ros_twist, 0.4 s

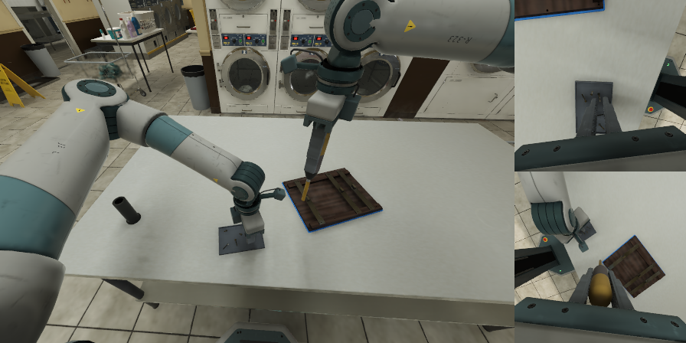R 474 -110 319, 0 0 -100, 87 -49 0, 35. L 424 45 37, 0 0 -100, -92 -39 0, 15. Base. Camera 138 4 607, 72 4 -70, 5 -100 0

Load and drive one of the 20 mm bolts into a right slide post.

right_twist: {linear: {x: 0.000, y: 0.000, z: 0.000}, angular: {x: 0.00, y: 0.00, z: 0.00}}
right_gripper: {position: 0.025}
left_twist: {linear: {x: 0.000, y: 0.001, z: -0.019}, angular: {x: 0.00, y: 0.00, z: 0.00}}
left_gripper: {position: 0.011}
cmd_vel: {linear: {x: 0.000, y: 0.000}, angular: {z: 0.000}}
